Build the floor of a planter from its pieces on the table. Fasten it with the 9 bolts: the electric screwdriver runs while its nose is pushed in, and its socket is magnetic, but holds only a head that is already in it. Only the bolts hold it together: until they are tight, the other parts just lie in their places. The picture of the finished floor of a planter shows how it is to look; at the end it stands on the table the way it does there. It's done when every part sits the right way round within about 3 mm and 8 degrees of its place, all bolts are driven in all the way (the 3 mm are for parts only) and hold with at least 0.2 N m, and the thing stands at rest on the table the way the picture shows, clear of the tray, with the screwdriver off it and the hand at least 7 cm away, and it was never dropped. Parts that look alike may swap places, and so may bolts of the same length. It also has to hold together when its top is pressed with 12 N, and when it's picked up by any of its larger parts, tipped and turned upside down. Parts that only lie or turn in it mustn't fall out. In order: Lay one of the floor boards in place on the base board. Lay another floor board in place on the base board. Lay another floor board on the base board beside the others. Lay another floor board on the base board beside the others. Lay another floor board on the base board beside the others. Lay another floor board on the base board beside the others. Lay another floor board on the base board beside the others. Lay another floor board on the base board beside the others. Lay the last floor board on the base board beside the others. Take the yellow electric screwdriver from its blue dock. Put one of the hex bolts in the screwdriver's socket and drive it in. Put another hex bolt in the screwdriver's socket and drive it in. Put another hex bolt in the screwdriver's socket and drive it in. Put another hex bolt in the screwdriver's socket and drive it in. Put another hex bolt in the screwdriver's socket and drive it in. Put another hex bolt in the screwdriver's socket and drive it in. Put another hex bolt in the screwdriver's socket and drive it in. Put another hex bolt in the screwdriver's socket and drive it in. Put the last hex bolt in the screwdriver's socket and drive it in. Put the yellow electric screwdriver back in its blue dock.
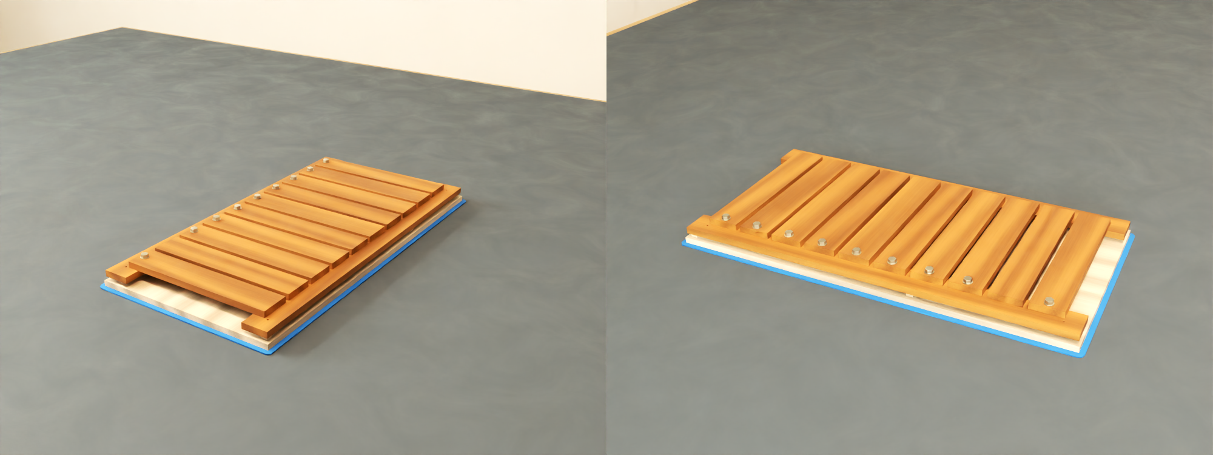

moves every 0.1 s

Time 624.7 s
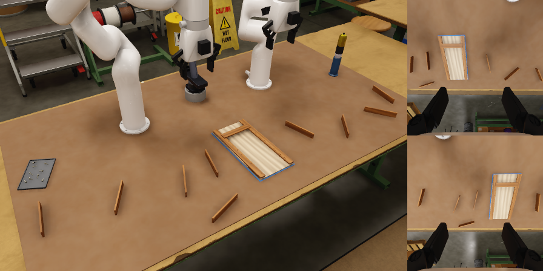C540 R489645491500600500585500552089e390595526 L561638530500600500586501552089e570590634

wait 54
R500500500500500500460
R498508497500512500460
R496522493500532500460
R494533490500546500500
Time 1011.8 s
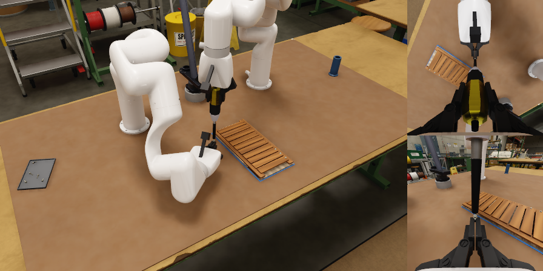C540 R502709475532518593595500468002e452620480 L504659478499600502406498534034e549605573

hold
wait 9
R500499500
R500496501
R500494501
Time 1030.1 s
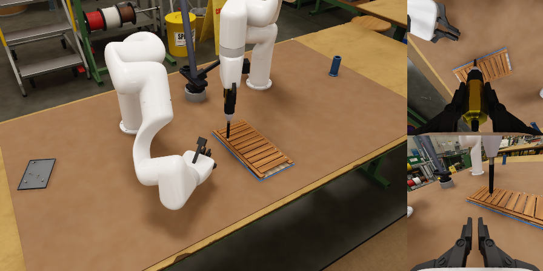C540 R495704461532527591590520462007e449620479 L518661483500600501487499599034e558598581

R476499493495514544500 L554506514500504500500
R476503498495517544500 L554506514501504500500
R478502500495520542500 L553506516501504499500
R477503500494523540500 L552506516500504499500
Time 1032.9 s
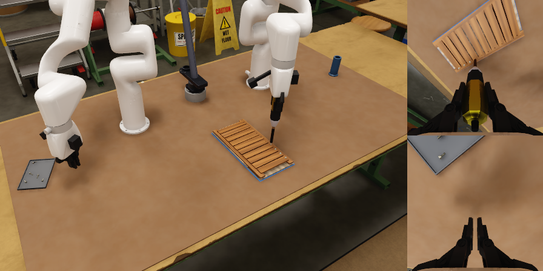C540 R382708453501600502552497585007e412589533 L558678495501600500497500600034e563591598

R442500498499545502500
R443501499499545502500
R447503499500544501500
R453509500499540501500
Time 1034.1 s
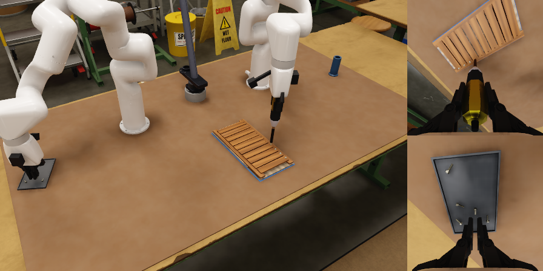C540 R346721452500600501600500502007e412596501 L558678495501600501497499600034e563591598

hold
hold
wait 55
R500502501
R500506503 L499500501
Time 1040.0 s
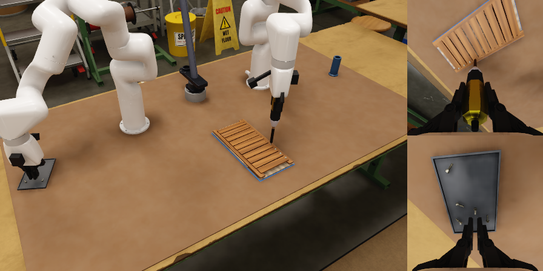C540 R346721452499600500600501502007e412596502 L558678495501600500497500600034e563591598

R500510504 L499501502
R501509503
R501507501
R501505500 L500500500
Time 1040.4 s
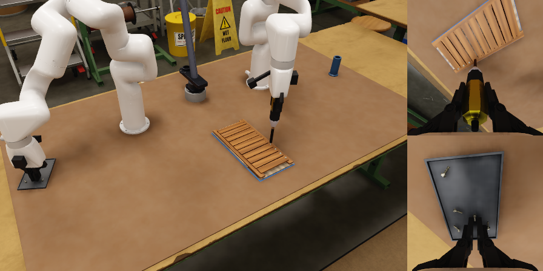C540 R346725453500600501600500502007e411597499 L558678495501600500497500600034e563591598

R500503499 L500501500
R499501499 L500502500
R499501500 L500502500
R499501500
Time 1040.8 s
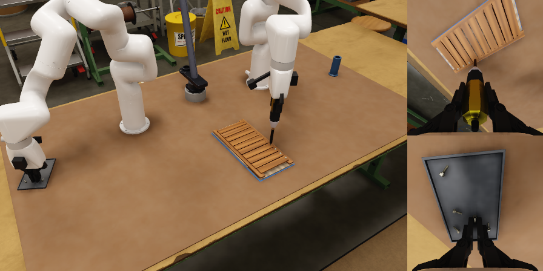C540 R346726453500600500600500502007e411597499 L558679495501600501497499600034e563591598

hold
L500498500
R500501500
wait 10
R500501500500500500495
L501500500
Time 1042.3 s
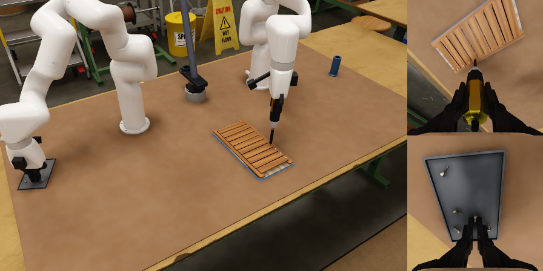C540 R346726453500600500600500502007e411597498 L558679495501600501497499600034e563591598

L501502500
R500501500 L501504500
L500504500
L500503500
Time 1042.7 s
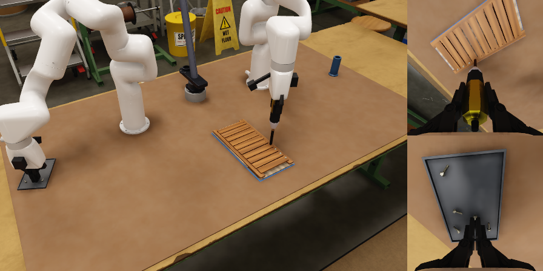C540 R346726453500600500600500502002e411597498 L558680495501600501497499600034e564591598

L499505500
L499506500
hold
L500504501
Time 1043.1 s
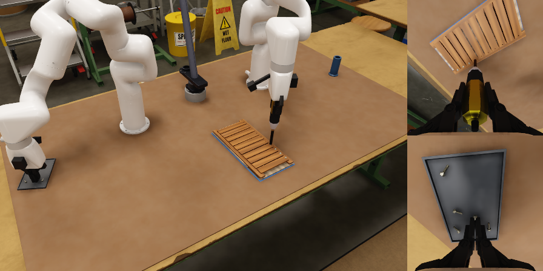C540 R346726453500600500600500502002e411597498 L558681495501600501497499600034e564591597

hold
L500505501
hold
hold
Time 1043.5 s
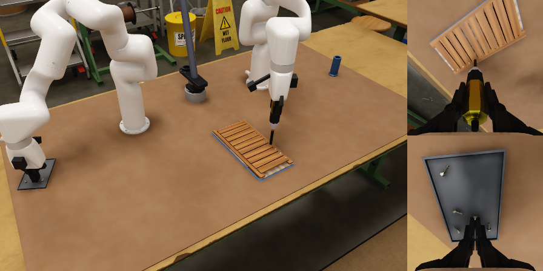C540 R346726453500600500600500502002e411597498 L558681495501600501497499600034e564591597

L499504501
L499505501
hold
hold
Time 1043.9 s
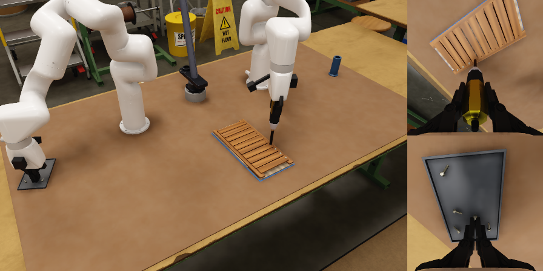C540 R346726453500600500600500502002e411597498 L558681495501600501497499600034e564591597

hold
hold
hold
L500504501
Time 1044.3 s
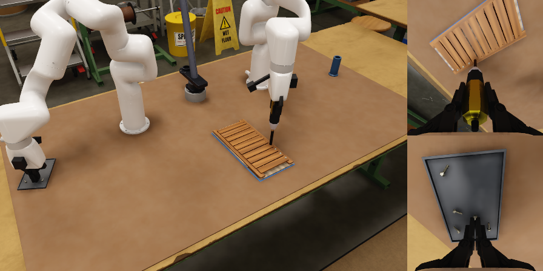C540 R346726453500600500600500502002e411597498 L558681495501600501497499600034e564591597

hold
hold
L499504501
hold
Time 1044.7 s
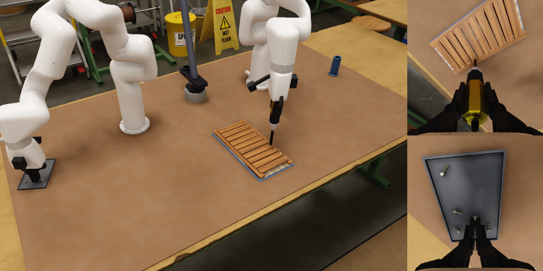C540 R346726453500600500600500502002e411597498 L558681495501600501497499600034e564591597

hold
hold
L500505501
hold
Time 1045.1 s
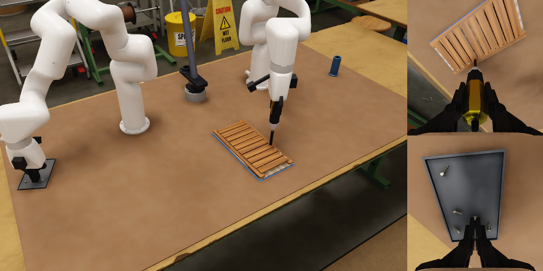C540 R346726453500600500600500502002e411597498 L558682495501600501497499600034e564591597

L499504500
L499504500
hold
L500504501
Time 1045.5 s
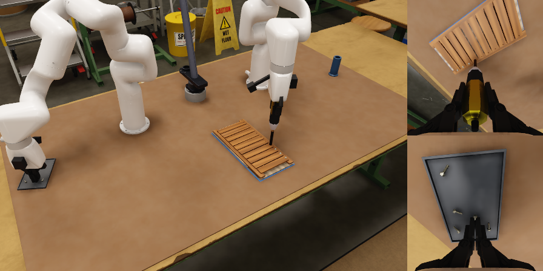C540 R346726453500600500600500502002e411597498 L558682495501600501497499600034e564591597

hold
L500504501
hold
L500505501
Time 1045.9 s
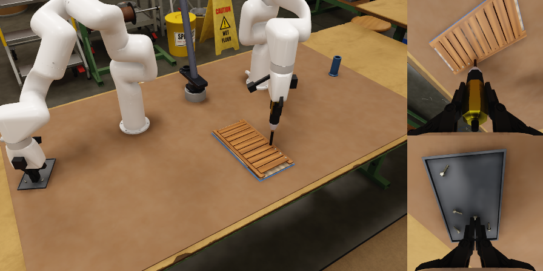C540 R346726453500600500600500502002e411597498 L558682495501600501497499600034e564591597

hold
hold
L499504500
hold
